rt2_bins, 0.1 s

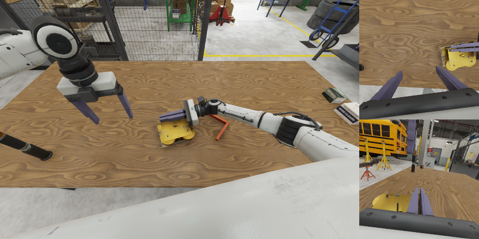R 509 -6 86, 7 98 -18, 100 -7 0, 6. L 459 166 209, 0 0 -100, 0 -100 0, 110. Base. Head -12 54. Camera 142 -15 569, 58 -12 -81, -21 -98 0

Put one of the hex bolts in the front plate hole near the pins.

0 128 128 127 128 128 128 255 128 128 128 128 128 128 35 128 128 128 128 128
